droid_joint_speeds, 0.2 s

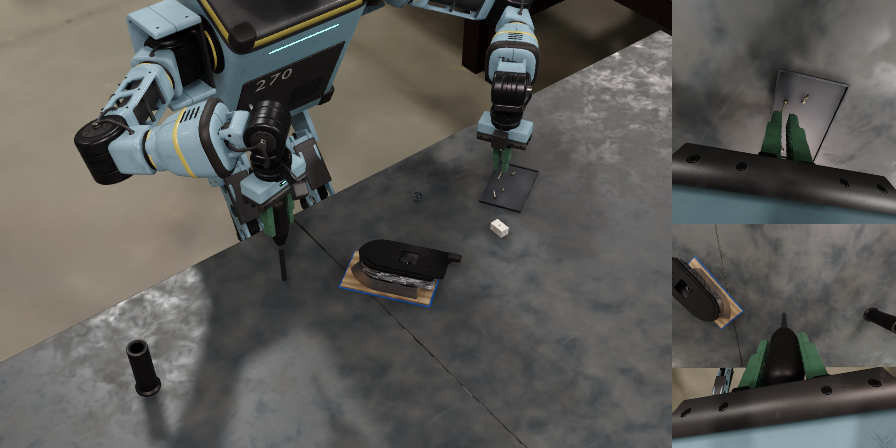R joints 123 51 -78 97 96 -106 34, 518 -299 1042, 0 0 -100, 22 -98 0, 35. L joints 76 62 -62 113 70 -89 -14, 443 325 803, 1 -1 -100, 87 49 0, 8. Torso joints 401. Base. Camera 1572 -868 2164, -61 40 -69, 58 81 -4

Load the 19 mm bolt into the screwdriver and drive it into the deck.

[0.00, 0.00, 0.00, 0.00, 0.00, 0.00, 0.00, 1.00, -0.04, -0.02, -0.04, -0.04, -0.05, 0.04, -0.11, 0.90, 0.000, 0.000, 0.000, 0.00]
